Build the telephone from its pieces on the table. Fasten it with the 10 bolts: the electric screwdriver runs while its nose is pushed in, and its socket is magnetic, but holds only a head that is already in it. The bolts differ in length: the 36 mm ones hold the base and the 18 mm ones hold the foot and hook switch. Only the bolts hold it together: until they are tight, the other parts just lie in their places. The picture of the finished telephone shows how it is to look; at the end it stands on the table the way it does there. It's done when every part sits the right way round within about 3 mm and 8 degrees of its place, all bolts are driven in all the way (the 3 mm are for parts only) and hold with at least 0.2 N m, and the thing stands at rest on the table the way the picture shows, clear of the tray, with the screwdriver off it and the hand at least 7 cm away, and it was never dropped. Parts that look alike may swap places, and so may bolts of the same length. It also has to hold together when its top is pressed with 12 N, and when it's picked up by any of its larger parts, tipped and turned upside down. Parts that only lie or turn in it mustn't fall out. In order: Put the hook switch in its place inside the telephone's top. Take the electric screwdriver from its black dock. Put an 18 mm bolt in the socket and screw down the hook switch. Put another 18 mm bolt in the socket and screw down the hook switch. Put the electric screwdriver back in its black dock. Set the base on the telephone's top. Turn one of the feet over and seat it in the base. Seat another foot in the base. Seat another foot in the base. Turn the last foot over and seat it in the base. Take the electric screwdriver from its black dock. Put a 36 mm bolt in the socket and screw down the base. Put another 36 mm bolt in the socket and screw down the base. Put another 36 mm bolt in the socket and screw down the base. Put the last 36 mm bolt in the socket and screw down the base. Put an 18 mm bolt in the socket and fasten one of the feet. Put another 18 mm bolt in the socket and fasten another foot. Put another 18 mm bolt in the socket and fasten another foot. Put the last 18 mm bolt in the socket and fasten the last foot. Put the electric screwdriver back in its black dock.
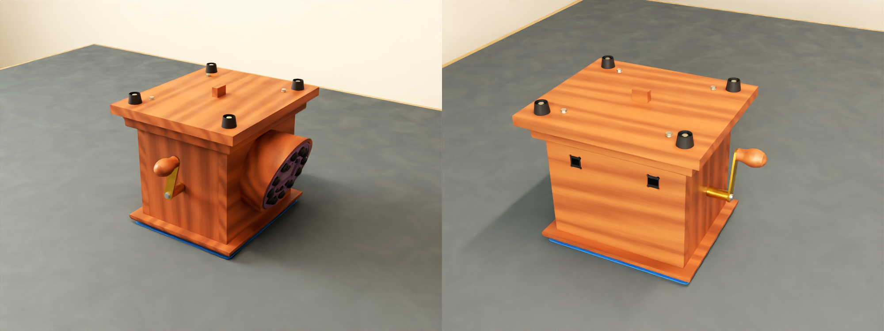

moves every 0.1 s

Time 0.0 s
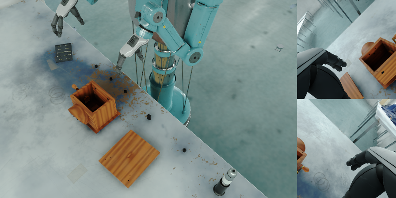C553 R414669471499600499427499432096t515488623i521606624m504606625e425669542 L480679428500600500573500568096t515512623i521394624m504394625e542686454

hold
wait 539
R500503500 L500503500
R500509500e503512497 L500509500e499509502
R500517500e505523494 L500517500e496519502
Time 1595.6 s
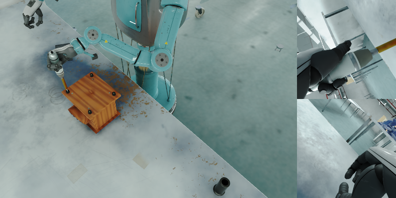C553 R355698510490599487441483421003t518534607i518560608m506543574e388683602 L405676409471537412596504471000t566405579i521470574m505470560e509682437

L500501501
L500501501
L500502501
hold
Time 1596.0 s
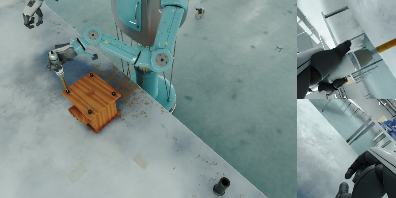C553 R355698510490599487441483421003t518534607i518560608m506543574e388683602 L405677410471537412596504471000t566405579i521470574m505470560e509682438

L500501500
L500502500
L500503500
L500499500
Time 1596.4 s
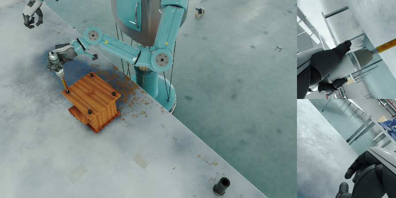C553 R355698511490599487441483421003t518534607i518560608m506543574e388683602 L405677410471537412596504471000t566405579i521470574m505470560e509683438

hold
L500499500
hold
hold
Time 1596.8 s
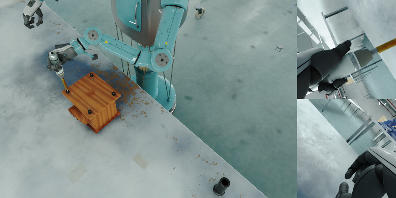C553 R355698510490599487441483421003t518534607i518560608m506543574e388683602 L405677410471537412596504471000t566405579i521470574m505470560e509682438

hold
hold
hold
hold
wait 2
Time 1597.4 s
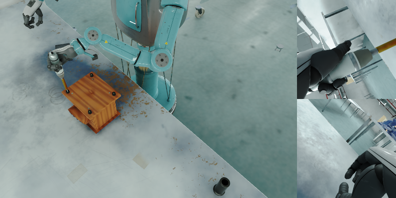C553 R355698510490599487441483421003t518534607i518560608m506543574e388683602 L405677410471537412596504471000t566405579i521470574m505470560e509682438

hold
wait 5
L501497500
L501494499
L501494499
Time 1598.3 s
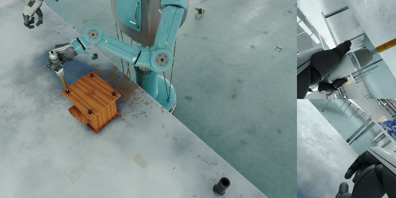C553 R355698510490599487441483421003t518534607i518560608m506543574e388683602 L406676409471537412596504471000t566405579i521470574m505470560e509682437

hold
hold
hold
hold
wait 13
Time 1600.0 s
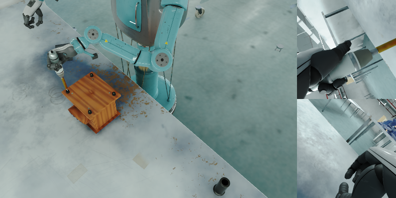C553 R355698510490599487441483421003t518534607i518560608m506543574e388683602 L406675409471537412596504471000t566405579i521470574m505470560e509682437

hold
hold
hold
hold
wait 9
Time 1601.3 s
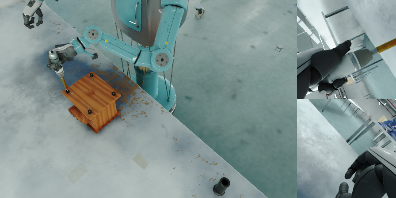C553 R355698510490599487441483421003t518534607i518560608m506543574e388683602 L406675409471537412596504471000t566405579i521470574m505470560e509682437

hold
hold
hold
hold
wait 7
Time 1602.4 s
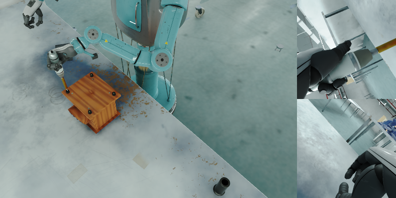C553 R355698510490599487441483421003t518534607i518560608m506543574e388683602 L406675409471537412596504471000t566405579i521470574m505470560e509682437

hold
hold
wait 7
L500501501
L499502501
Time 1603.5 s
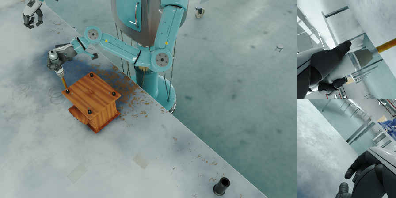C553 R355698510490599487441483421003t518534607i518560608m506543574e388683602 L406676409471537412596504471000t566405579i521470574m505470560e509682437

L499502501
L500501501
L500502501
hold
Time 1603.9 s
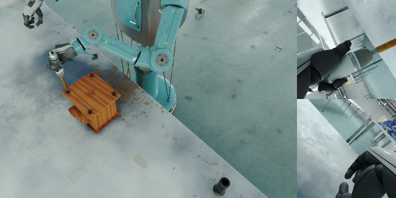C553 R355698510490599487441483421003t518534607i518560608m506543574e388683602 L405677410471537412596504471000t566405579i521470574m505470560e509682438

L500501500
L500501500
L500502500
L500503500
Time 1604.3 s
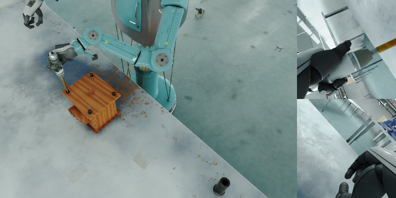C553 R355698511490599487441483421003t518534607i518560608m506543574e388683602 L405677410471537412596504471000t566405579i521470574m505470560e509683438

L500499500
hold
L500499500
hold
